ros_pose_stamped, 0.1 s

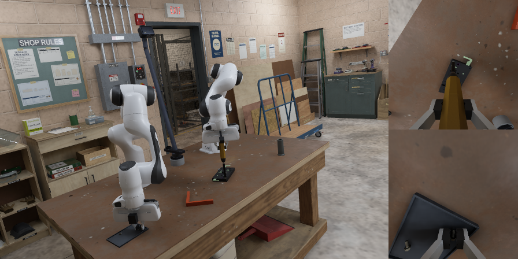R 507 -647 18, 0 0 -100, 80 60 0, 8. L 504 -70 204, 0 1 -100, -70 -71 0, 28. Camera 1510 -1163 643, -73 66 -21, 69 72 -13
right_pose: {position: {x: 0.5075, y: -0.6473, z: 0.0182}, orientation: {x: 0.447, y: 0.894, z: -0.001, w: 0.000}}
right_gripper: {position: 0.0082}
left_pose: {position: {x: 0.5038, y: -0.0700, z: 0.2040}, orientation: {x: -0.925, y: 0.381, z: 0.002, w: 0.003}}
left_gripper: {position: 0.0279}

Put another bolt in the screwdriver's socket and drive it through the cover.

right_pose: {position: {x: 0.5023, y: -0.6542, z: 0.0182}, orientation: {x: 0.448, y: 0.894, z: -0.001, w: 0.000}}
right_gripper: {position: 0.0060}
left_pose: {position: {x: 0.5038, y: -0.0700, z: 0.2048}, orientation: {x: -0.925, y: 0.381, z: 0.002, w: 0.003}}
left_gripper: {position: 0.0001}
